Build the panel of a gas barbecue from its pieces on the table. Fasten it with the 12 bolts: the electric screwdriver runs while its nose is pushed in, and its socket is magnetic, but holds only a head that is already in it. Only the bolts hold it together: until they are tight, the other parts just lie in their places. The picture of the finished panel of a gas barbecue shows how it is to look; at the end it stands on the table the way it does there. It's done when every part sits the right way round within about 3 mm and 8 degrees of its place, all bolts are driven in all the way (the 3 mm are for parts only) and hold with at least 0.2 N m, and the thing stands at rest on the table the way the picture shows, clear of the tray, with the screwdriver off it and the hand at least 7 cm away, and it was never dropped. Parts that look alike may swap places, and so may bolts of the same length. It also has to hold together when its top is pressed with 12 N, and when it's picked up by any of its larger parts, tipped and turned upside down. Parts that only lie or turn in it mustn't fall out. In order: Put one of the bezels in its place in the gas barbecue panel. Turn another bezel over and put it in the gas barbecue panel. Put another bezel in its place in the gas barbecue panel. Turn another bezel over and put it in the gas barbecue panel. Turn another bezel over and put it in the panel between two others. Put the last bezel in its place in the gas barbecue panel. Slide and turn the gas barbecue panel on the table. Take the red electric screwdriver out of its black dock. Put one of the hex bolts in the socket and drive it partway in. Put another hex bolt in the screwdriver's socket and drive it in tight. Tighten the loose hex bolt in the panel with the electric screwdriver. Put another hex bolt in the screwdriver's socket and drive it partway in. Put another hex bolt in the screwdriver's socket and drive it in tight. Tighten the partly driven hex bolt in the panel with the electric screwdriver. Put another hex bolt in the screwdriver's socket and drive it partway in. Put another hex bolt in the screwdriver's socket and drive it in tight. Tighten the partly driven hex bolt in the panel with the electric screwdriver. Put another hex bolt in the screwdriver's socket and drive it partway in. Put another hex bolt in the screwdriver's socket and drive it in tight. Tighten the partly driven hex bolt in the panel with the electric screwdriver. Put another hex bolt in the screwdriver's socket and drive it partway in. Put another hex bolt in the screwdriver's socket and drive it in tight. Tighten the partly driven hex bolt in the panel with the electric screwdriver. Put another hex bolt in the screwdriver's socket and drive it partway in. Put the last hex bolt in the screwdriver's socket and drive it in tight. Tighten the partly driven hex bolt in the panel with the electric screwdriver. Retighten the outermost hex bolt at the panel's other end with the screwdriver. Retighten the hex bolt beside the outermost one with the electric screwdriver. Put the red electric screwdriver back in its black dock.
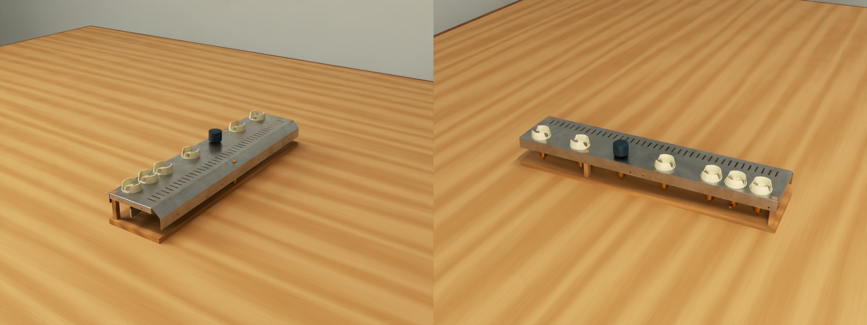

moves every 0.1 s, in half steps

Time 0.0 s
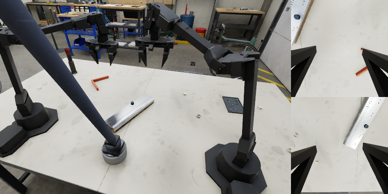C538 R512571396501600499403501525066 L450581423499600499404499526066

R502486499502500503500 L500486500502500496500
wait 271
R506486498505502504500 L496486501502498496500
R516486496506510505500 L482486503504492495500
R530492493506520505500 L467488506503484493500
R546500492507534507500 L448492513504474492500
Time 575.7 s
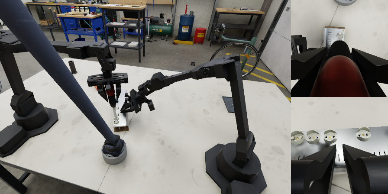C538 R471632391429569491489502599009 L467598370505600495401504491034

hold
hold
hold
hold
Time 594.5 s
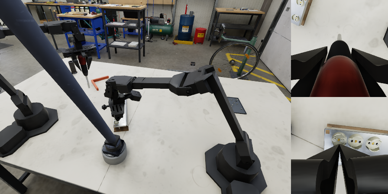C538 R471631373500600498472502596000 L423590424502600499414502449034

hold
L501490502
hold
hold
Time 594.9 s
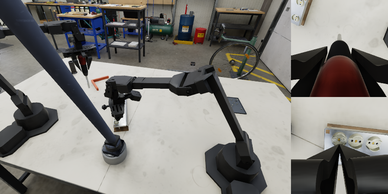C538 R471631373500600498472502596000 L423590424502600499414502449034

hold
hold
hold
hold
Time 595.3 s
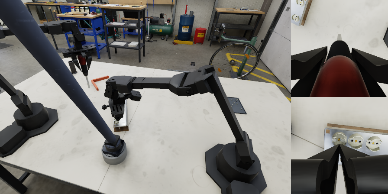C538 R471631373500600498472502596000 L423590424502600499414502449034

hold
hold
hold
hold
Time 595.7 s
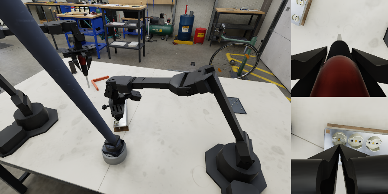C538 R471631373500600498472502596000 L423590424502600499414502449034

hold
hold
hold
hold
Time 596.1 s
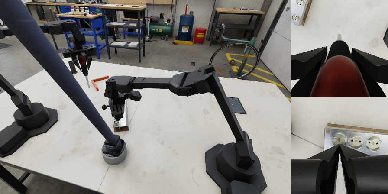C538 R471631373500600498472502596000 L423590424502600499414502449034

hold
hold
hold
hold
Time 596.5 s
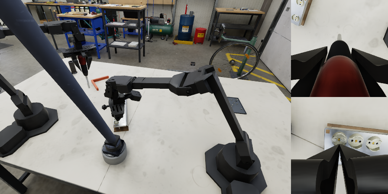C538 R471631373500600498472502596000 L423590424502600499414502449034

hold
hold
hold
hold
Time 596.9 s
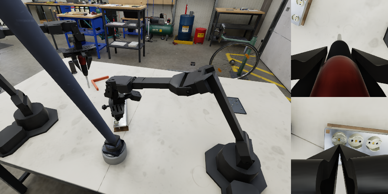C538 R471631373500600498472502596000 L423590424502600499414502449034

hold
hold
hold
hold
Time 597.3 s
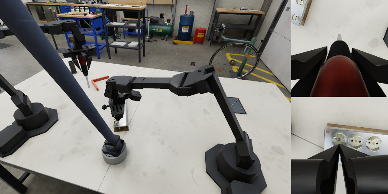C538 R471631373500600498472502596000 L423590424502600499414502449034

hold
hold
hold
hold
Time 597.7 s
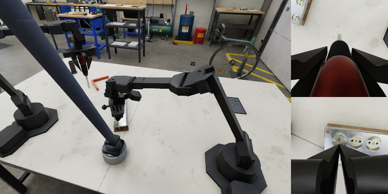C538 R471631373500600498472502596000 L423590424502600499414502449034

hold
hold
hold
hold
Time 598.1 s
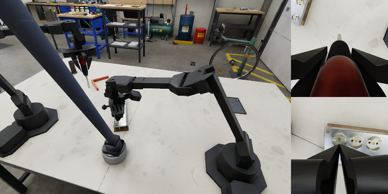C538 R471631373500600498472502596000 L423590424502600499414502449034

hold
hold
hold
hold
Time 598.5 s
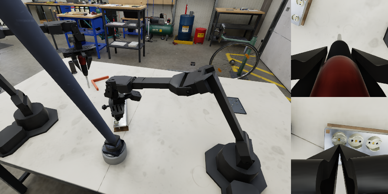C538 R471631373500600498472502596000 L423590424502600499414502449034

hold
hold
hold
hold
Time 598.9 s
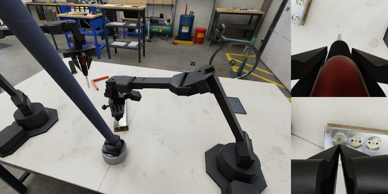C538 R471631373500600498472502596000 L423590424502600499414502449034

hold
hold
hold
hold
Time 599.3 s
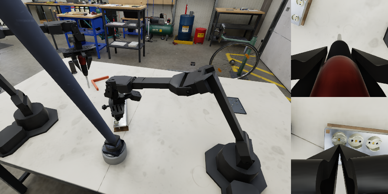C538 R471631373500600498472502596000 L423590424502600499414502449034

hold
hold
hold
hold
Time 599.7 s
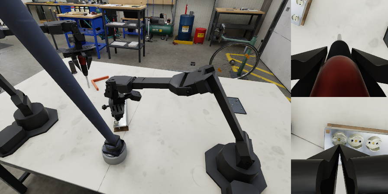C538 R471631373500600498472502596000 L423590424502600499414502449034

hold
hold
hold
hold
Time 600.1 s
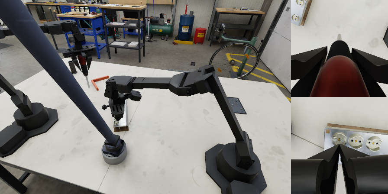C538 R471631373500600498472502596000 L423590424502600499414502449034

hold
hold
hold
hold
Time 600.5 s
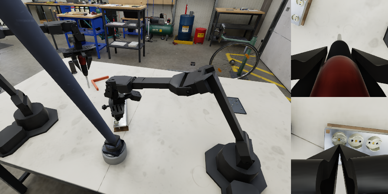C538 R471631373500600498472502596000 L423590424502600499414502449034

R494480502502500503509
R492472503502500506500 L506488498
R490458503504500509500 L516488491502504496500
R489450505504500512500 L528488477502508496500
